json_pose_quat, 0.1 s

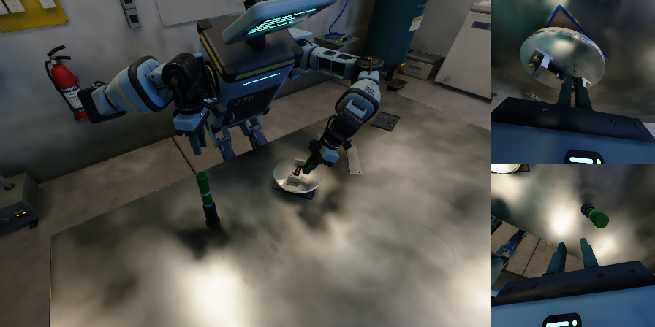R 413 -370 267, 0 0 -100, 72 -69 0, 28. L 516 -42 82, -21 -44 -87, 90 -43 0, 8. Base. Camera 934 -509 674, -65 35 -68, 52 86 -5
{"right": {"position": [0.413, -0.370, 0.267], "rotation": [0.002, 0.920, 0.391, 0.000], "gripper": 0.028}, "left": {"position": [0.516, -0.042, 0.082], "rotation": [0.134, 0.819, 0.517, -0.213], "gripper": 0.008}, "base": [0.000, 0.000, 0.000]}

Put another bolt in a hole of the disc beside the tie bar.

{"left": {"position": [0.516, -0.041, 0.078], "rotation": [0.135, 0.819, 0.515, -0.212], "gripper": 0.000}}
